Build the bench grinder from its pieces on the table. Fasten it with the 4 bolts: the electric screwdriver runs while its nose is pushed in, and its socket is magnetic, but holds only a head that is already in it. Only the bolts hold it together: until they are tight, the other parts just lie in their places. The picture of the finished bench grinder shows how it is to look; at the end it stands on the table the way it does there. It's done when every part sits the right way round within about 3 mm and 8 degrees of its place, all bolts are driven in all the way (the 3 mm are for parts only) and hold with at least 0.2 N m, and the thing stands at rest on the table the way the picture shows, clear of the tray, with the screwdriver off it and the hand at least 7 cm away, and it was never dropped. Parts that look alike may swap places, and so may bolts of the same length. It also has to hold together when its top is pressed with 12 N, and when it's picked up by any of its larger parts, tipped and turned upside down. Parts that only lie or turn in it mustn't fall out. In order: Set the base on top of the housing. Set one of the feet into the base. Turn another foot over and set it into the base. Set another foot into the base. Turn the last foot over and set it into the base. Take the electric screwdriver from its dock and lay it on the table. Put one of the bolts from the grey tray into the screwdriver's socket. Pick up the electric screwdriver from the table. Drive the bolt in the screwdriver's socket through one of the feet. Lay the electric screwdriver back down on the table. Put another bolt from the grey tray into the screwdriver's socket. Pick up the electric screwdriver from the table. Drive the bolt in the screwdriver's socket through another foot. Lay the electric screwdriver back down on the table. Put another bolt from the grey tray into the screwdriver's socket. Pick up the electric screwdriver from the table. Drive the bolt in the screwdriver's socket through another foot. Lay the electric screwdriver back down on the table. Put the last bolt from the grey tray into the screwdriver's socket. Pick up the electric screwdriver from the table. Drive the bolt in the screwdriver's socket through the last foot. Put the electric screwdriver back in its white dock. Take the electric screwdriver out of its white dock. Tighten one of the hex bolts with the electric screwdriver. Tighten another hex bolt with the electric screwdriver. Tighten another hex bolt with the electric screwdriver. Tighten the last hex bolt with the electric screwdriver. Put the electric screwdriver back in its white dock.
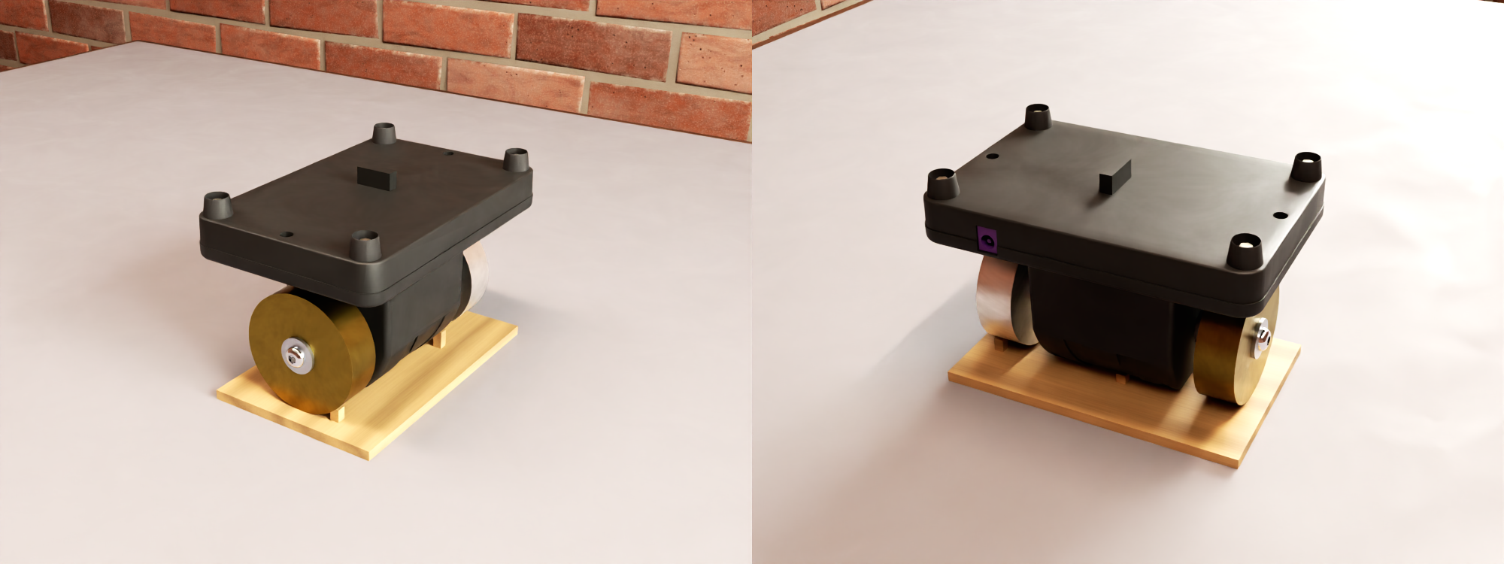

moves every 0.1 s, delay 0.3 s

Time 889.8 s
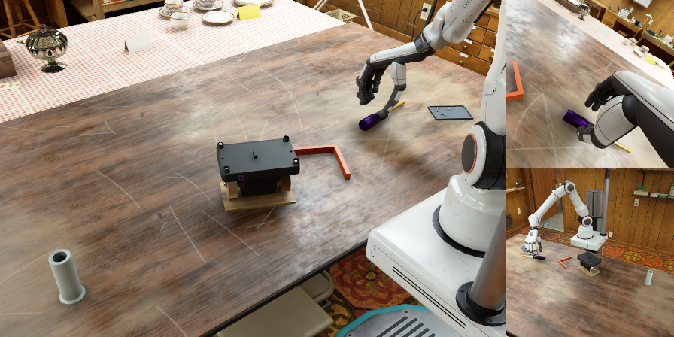C537 R589673560486598486426499568052t521529677i530603678m506603678r482604672l461606655e617548469

Rt500490502i498514503m500487492r500492497l501498499
Rt499474502i495529502m501465467r501473481l504479494
Rt500467500i493532499m502465447r503458454l509455472
Rt501469497i494528496m503478445r503464436l508455448
Rt501480496i497516496m501493469r502485448l503476444
Rm501499485r501498473l500497466
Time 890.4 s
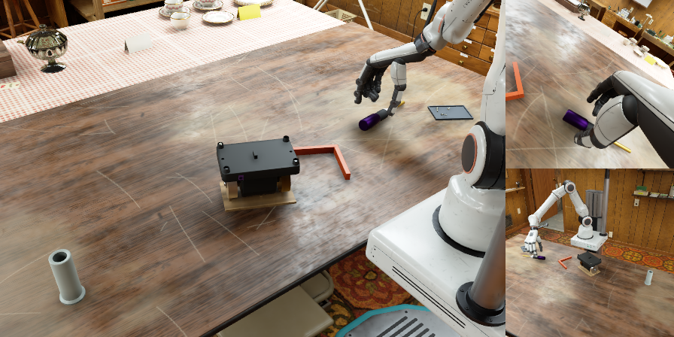C537 R589673560486598486426499568068t521511679i526626681m506574654r483582658l464590651e617548469

Rm500500493l500501484
Rr500500497l501500494
Rl501499496
Rl501500498
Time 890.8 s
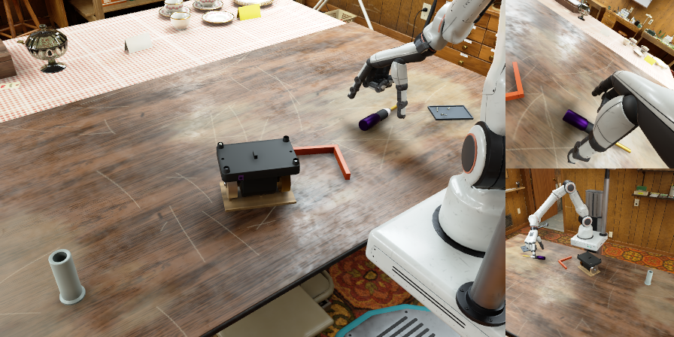C537 R589673560486598486426499568099t522485675i522648676m509562607r486557596l469556589e617548469

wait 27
R502499500t499511502i499489502
R508499502499502500500t499516502i499484502
R516500505498505500500t500516501i500484501
R526501508498508500500t500511500i500489500
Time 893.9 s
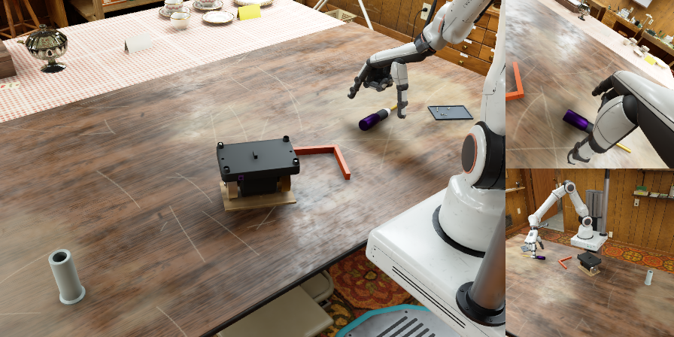C537 R589673560486598486426499568099t522485675i522648676m509562605r486557594l470555585e617548469

R535502511497510500500t500511500i500489500
R541503514495512500500t500513500i500489500
R541503514494514500500t500512500i500489500
R535502512493514500500t500509499i500489493
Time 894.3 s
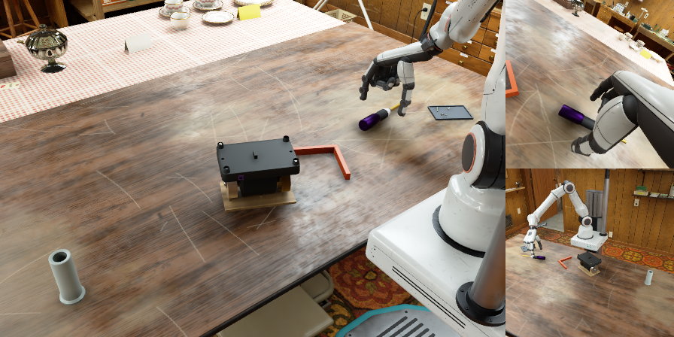C537 R595673563485598485431501573070t521503677i521628678m509562605r486557594l470555585e619549470

R527501510492514499500t500508494i500488486
R520501508491514498500t500509487i502488480
R515500506490514498500t500508486i502490486
R512500505489514498500t500503492i502490493
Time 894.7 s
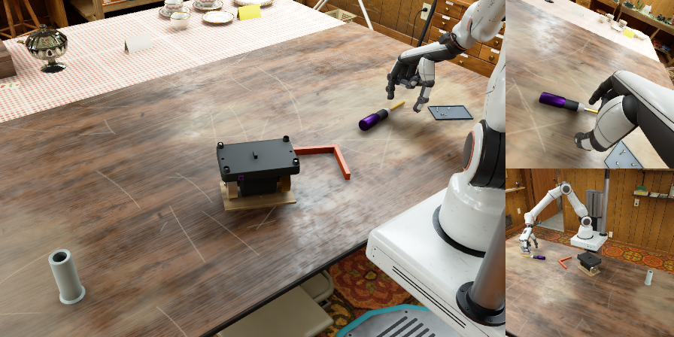C537 R614675569479595478449509586045t521519676i521610674m509562605r486557594l470555585e626553476

R511500505490515498500t502506490i502491499
R511501505490516498500t503511493i501495500
R511500504491515497500t502511494i500495500
R511500504491515497500t501508498i500496500
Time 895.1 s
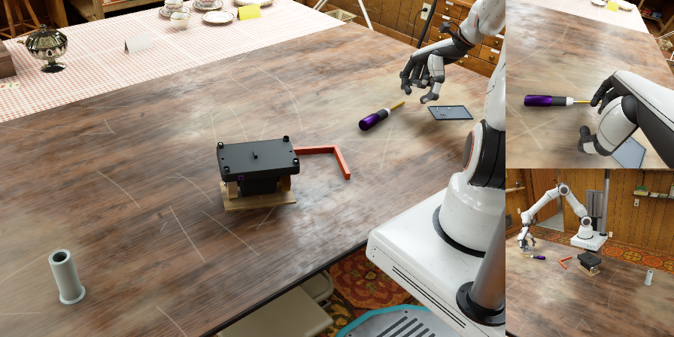C537 R620675571475592469467522592030t522528662i524597657m509562605r486557594l470555585e627555479

R510500503491515497500t500505500
R510500503492516496500t500502500
R511500503493516495500t500502500
R511500503493516495500t500499500
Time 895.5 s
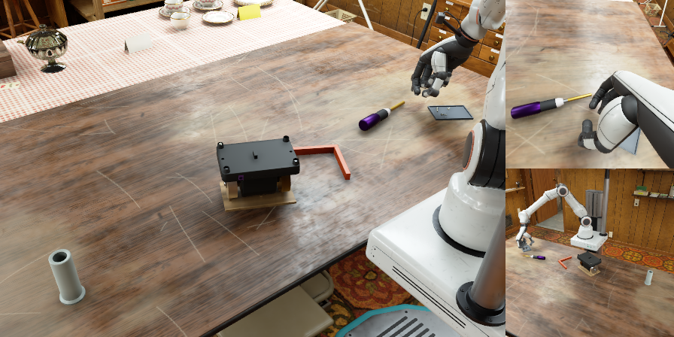C537 R625676573468586461493539592013t524541654i525590657m509562605r486557594l470555585e628557482

R510500503494516495500t500501499i500497499m500500499r500501499l500500499
R510499503494516495500t501505498i501493497m500500496r500500496l500500497
R510499502494516495500t501510496i502488495m500500495r500500496l501500496
R510500501495516494500t502516494i503484493m500500495r500500496l501501496
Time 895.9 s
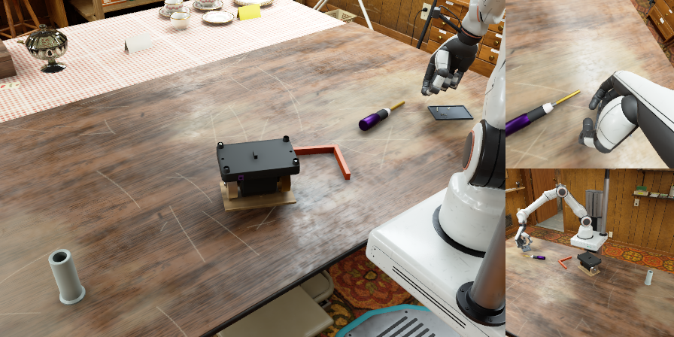C537 R630676574463584460515548586011t524543655i525589657m509562605r486557594l470555585e628558483

R509500502496517494500t502517493i503484492m500500496r500500496l501501496
R509500502497516494500t501513495i502488495m500500496r500500496l501501497
R510500502497516493500t499494504i498510507m500500503r500500503l500499503
R509499501497517493500t499493505i498510506r500499504l500499503
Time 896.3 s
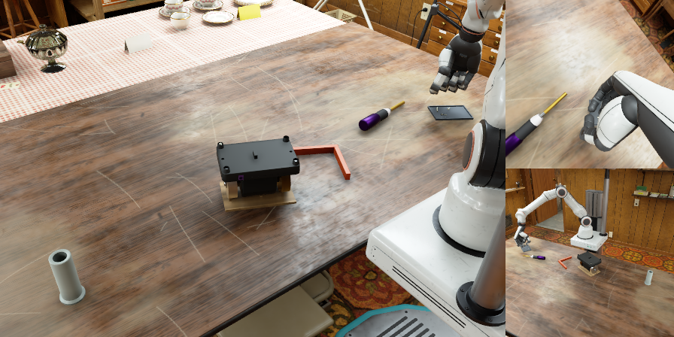C537 R635676576458583463540554574000t525553650i527577652m509561599r486557590l470556581e628558484

R509499501498517493500m500500504r500500503
R509499501499516492500m500500503r500500503l500500503
R509499501499516492500m500500503
R508499501500516492500m500500503r500501502
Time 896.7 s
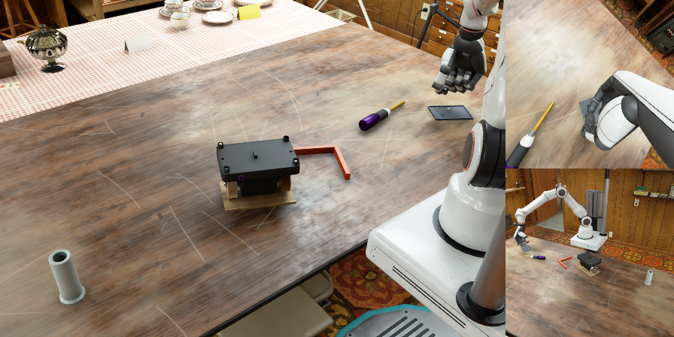C537 R639677577457585470563552557000t525553653i526580656m509561600r486556590l470556581e626558484

R509499501500516492500m500501503l501500501
R508499501501516492500
R508500501502516491500
R507500500503515491500
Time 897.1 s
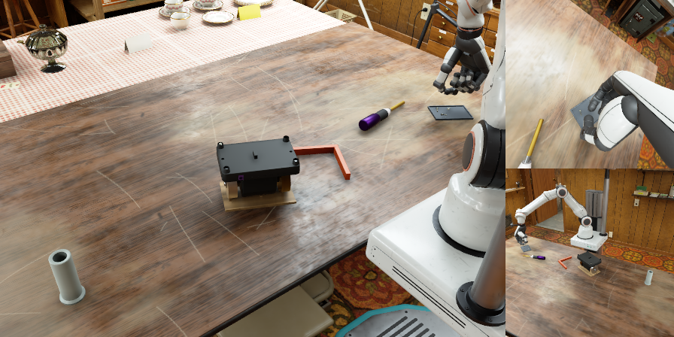C537 R644677579461590481583544535001t525550655i526584657m509561604r486557593l469555584e624558484

R506499500503516491500
R504499499504515491500
R503500499505514490500
R502500498506514490500
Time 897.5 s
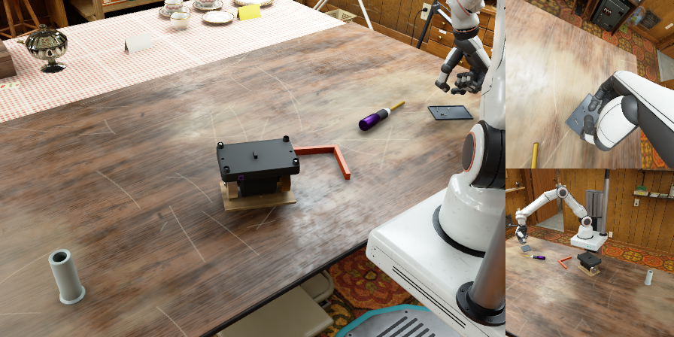C537 R649677580469595494594532514001t525550655i526584657m509562605r486557594l470555584e622558484

R500500499507514490500
R500501498507513490500
R500502498507512491500
R501504498506509493500
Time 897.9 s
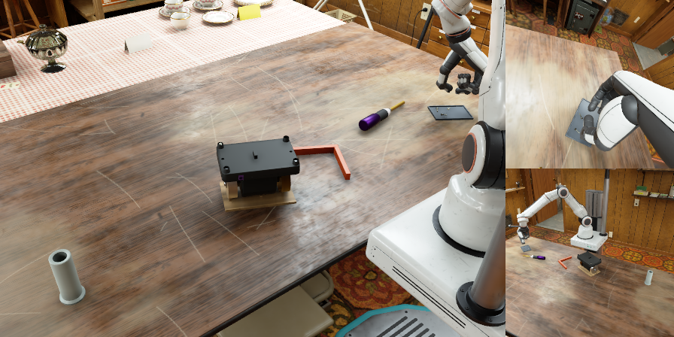C537 R651677581483598507598517494001t525550655i526584657m509562605r486557594l470555584e618557484

R500506499504506495500
R500507499502503497500
R500505499501502499500
R500502499
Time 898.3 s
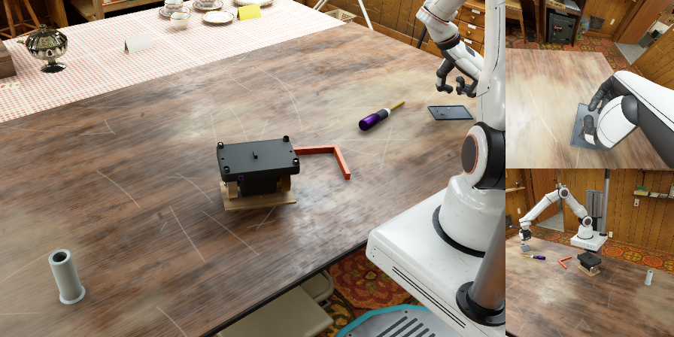C537 R653679581497598519598507479001t525550655i526584657m509562605r486557594l470555584e616558485

hold
hold
hold
hold
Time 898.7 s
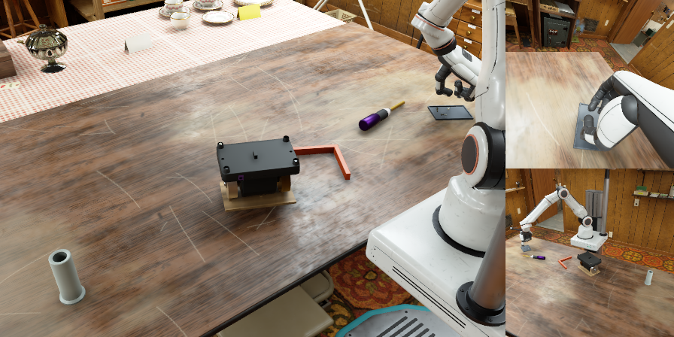C537 R653681581500598520597505477001t525550655i526584657m509562605r486557594l470555584e615559486

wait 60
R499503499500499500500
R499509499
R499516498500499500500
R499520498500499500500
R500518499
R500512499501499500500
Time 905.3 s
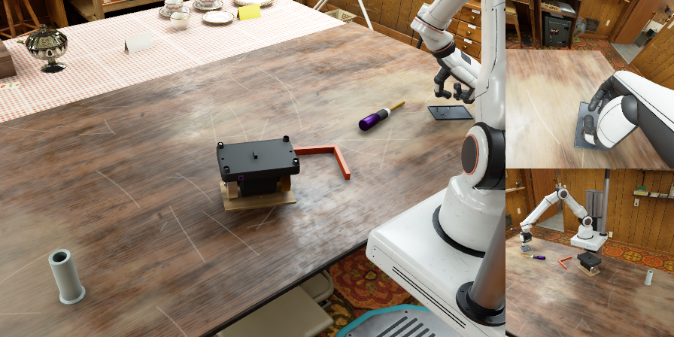C537 R653684581499598520597505478001t525550655i526584657m509562605r486557594l470555584e615559487

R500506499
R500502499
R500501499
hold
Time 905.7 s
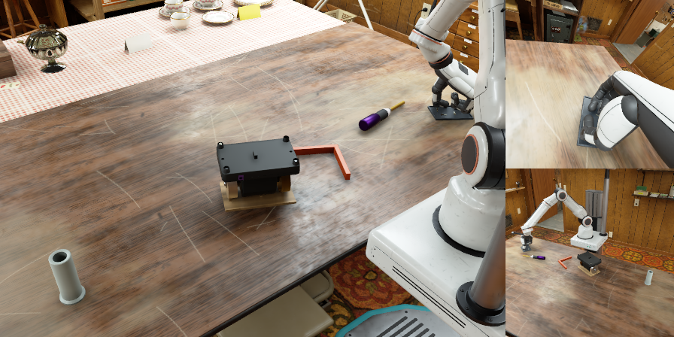C537 R652691581499598520598505479001t525550655i526584657m509562605r486557594l470555584e616562490

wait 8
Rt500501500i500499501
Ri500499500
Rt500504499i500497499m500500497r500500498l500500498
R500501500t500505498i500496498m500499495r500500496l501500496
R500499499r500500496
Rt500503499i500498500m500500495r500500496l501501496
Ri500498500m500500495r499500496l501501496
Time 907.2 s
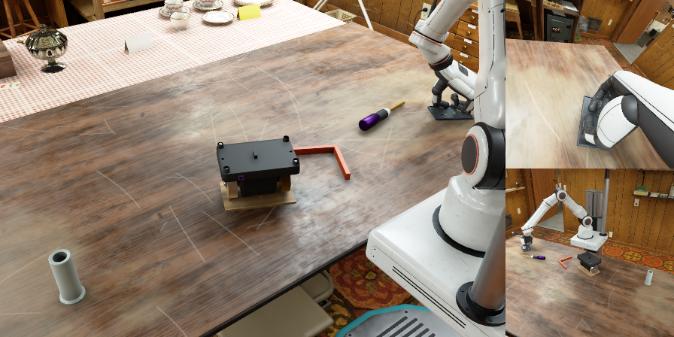C537 R652692581499598520598505479000t525552654i526582656m509562605r486557593l470555584e616562490

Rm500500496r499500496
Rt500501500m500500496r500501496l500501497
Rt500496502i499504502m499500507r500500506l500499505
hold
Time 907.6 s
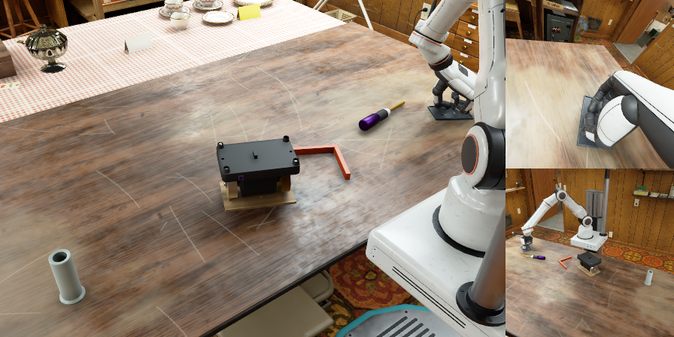C537 R652692581499598520598505479000t525556653i526578655m509561598r486557587l471556578e616562490

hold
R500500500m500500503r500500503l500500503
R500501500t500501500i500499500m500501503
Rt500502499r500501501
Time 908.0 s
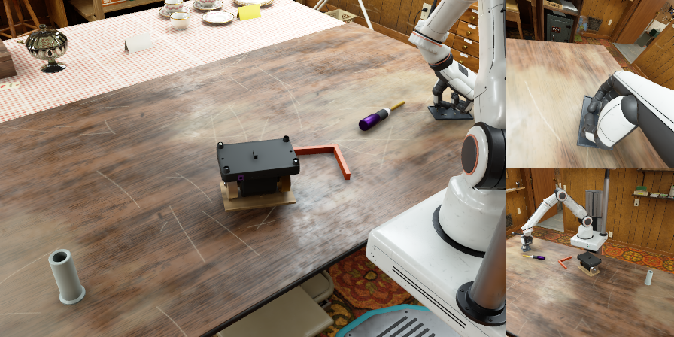C537 R652692581499598520598505479000t525553654i526581656m509561602r486557591l470556582e616562490

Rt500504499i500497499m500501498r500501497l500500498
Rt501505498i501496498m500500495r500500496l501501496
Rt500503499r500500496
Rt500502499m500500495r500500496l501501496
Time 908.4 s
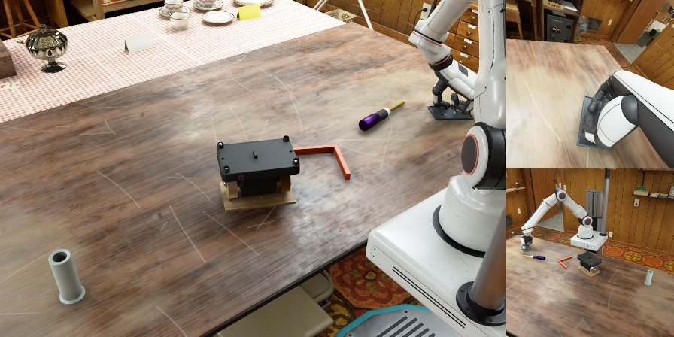C537 R653692581499598520598505479000t525554654i526581656m509561605r486557593l470556584e616562491

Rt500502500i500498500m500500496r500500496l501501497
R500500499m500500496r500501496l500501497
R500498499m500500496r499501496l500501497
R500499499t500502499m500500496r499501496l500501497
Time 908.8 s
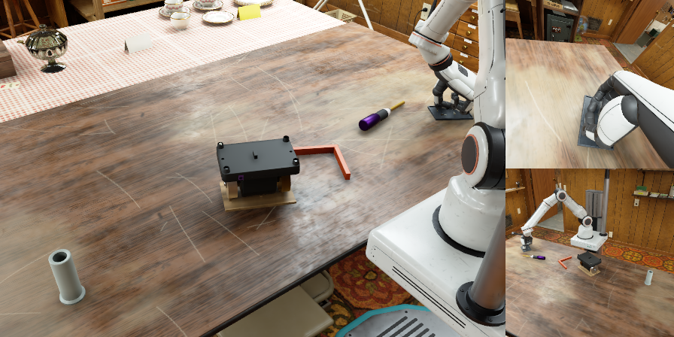C537 R652692581499598520598505479000t525558653i527577654m509561598r486557588l470557579e616563491

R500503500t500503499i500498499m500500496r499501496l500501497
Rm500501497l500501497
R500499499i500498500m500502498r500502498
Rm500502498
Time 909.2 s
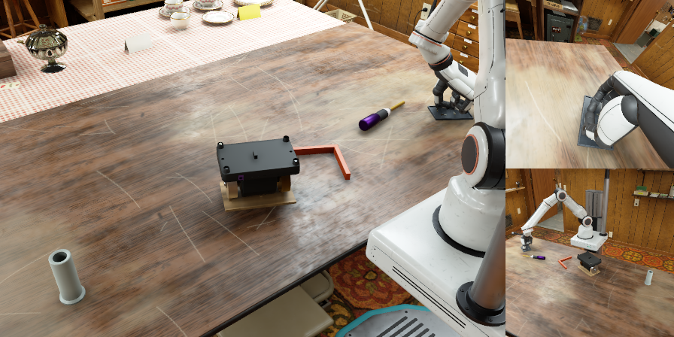C537 R652692581499598520598505479000t525558653i527577655m509562593r486558583l469558575e616563491

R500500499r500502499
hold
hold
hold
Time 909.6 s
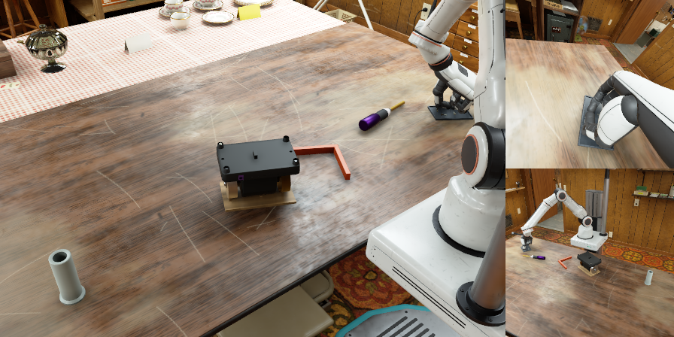C537 R653692581499598520598505479000t525559653i526576655m509564589r486560580l469559572e616563491

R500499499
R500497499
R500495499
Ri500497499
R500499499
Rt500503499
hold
